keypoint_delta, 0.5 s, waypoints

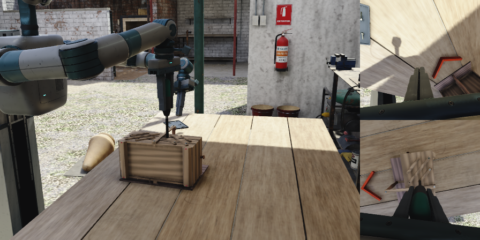R -53 292 1253, 1 100 0, -55 0 -83, 32. L -13 450 1768, -13 84 -53, 71 -29 -64, 2. Base. Camera 1329, 0 26 96, 100 2 0

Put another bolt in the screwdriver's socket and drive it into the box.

R500504500494501491505501508 L491515396482412428481408413 B500500500
